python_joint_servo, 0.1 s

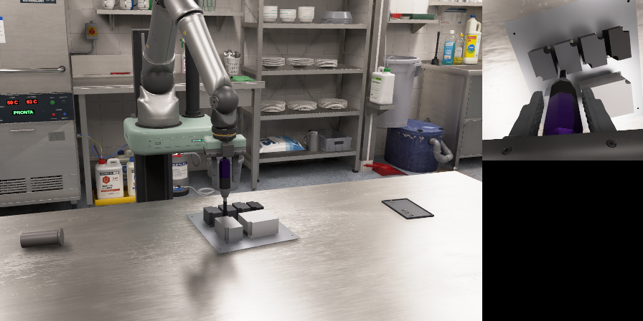R joints 2 38 17 112 -16 34 30, 502 103 148, -2 2 -100, 8 100 2, 44. Torso joints 582. Base. Camera 1755 -285 595, -90 31 -29, 32 95 2
arm.servo_j([0.033, 0.656, 0.297, 1.951, -0.278, 0.595, 0.526])
arm.gripper.move(0.044)
torso.move(0.582)
base.move(0.000, 0.000, 0.000)

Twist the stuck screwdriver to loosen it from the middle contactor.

arm.servo_j([-0.049, 0.642, 0.195, 1.952, -0.167, 0.583, 0.909])
